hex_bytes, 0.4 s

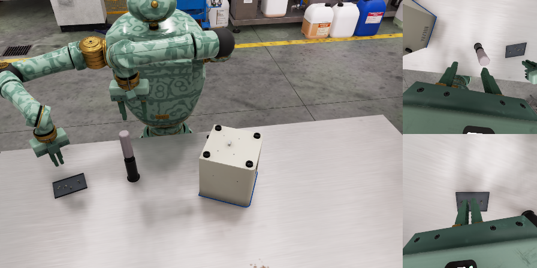R -514 813 775, 0 100 1, 78 0 62, 7. L -212 609 783, 1 100 1, -100 1 -4, 55. Base. Camera 1667, 0 66 75, 100 0 0

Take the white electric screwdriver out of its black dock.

8057FD81F800800800EBD7DF9D69C27FB80B6D77AD800800800
